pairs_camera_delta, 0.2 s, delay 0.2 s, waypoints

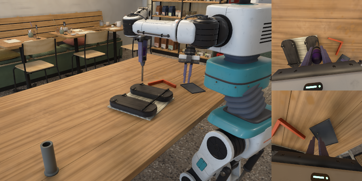R 324 -59 1437, -12 99 5, 95 12 -27, 15. L 40 -183 1317, -1 91 41, 54 -34 77, 32. Base. Camera 565, 0 -92 -40

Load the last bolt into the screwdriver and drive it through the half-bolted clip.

R: position x=+0 y=+7 z=+3 rotation rx=+0.1 ry=-0.1 rz=+0.0 | L: position x=+1 y=-1 z=-1 rotation rx=-0.1 ry=+0.3 rz=-0.3 grip=-32 | base forward=+0 left=+0 turn_left=+0.0
